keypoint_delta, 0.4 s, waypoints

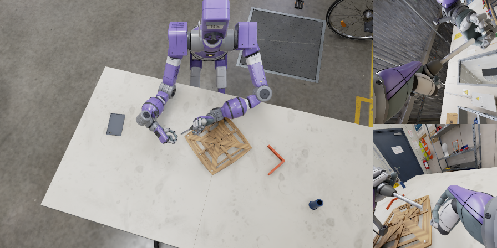R -107 1576 608, 81 58 13, 16 0 -99, 0, tips 18 41 106, 19 53 107, 6 45 63, -11 43 56. L 13 1442 567, -12 -23 -97, 73 64 -24, 0, tips 35 -64 102, 20 -38 67, 5 -38 66, -10 -35 60. Base. Camera 1689, -3 92 40, 100 3 0

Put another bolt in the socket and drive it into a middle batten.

R500500500499500505500500496t501503499i501496498m500500500r500500500 L489511498496498500496498500t499500500i500492491m500492494r499493493 B500500500
